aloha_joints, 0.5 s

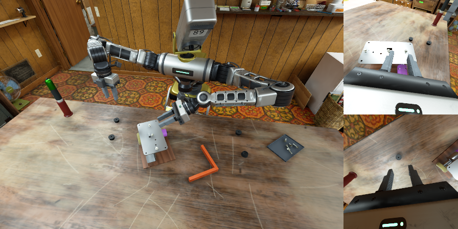R joints 134 61 -111 109 -65 100 47, 380 -280 172, 0 0 -100, 0 100 0, 41. L joints 106 49 -106 131 -138 27 52, 424 -1 135, 49 -76 -42, -86 -49 -12, 36. Torso joints 224. Base. Camera 871 215 635, -69 -25 -68, -34 94 -1
[1.853, 0.857, -1.856, 2.288, -2.405, 0.464, 0.915, 0.32, 2.331, 1.058, -1.944, 1.902, -1.136, 1.739, 0.812, 0.37, 0.224, 0.000, 0.000, 0.000]

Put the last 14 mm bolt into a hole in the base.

[2.010, 1.040, -1.889, 2.448, -2.254, 0.932, 1.092, 0.32, 2.333, 1.057, -1.943, 1.900, -1.134, 1.741, 0.811, 0.37, 0.223, 0.000, 0.000, 0.000]
